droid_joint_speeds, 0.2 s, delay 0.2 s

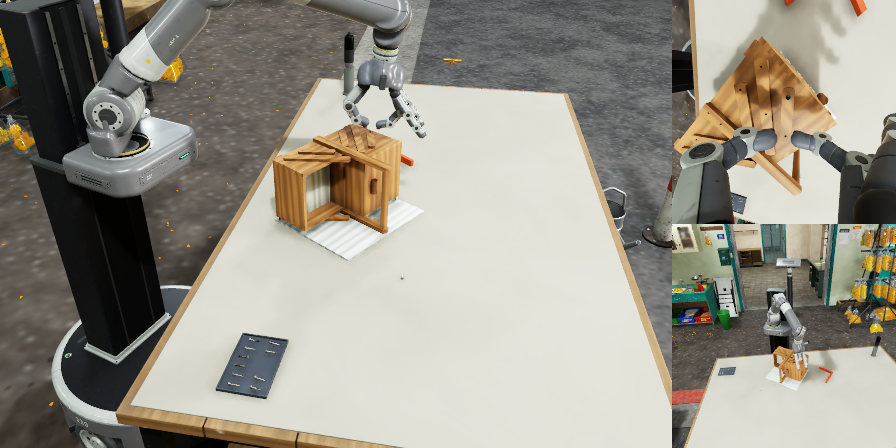R joints -31 38 5 70 -31 95 -22, 573 345 223, -11 -7 -99, 87 48 -13, 16, tips 0 -21 158, 30 125 157, 0 19 160, -30 122 159. Torso joints 674. Base. Camera 1168 -934 855, -40 73 -55, 88 48 0

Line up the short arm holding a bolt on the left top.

[0.00, 0.02, 0.00, 0.03, 0.02, -0.06, 0.02, 0.89, 0.000, 0.000, 0.000, 0.000, 0.000, 0.000, 0.000, 0.000, 0.000, 0.000, 0.000, 0.000, 0.000, 0.000, 0.000, 0.00]
